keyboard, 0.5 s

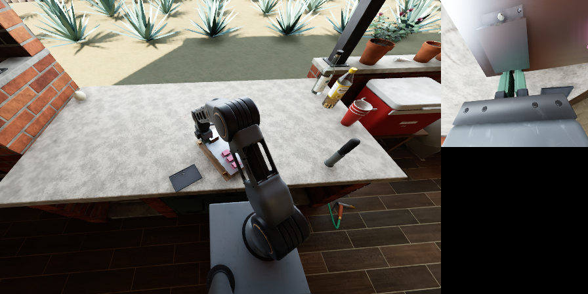R -86 656 523, 3 100 2, 58 0 -81, 6. Base. Head -4 54. Camera 716, 0 81 59, 100 0 0

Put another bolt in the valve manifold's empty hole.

> a1 f6 x6
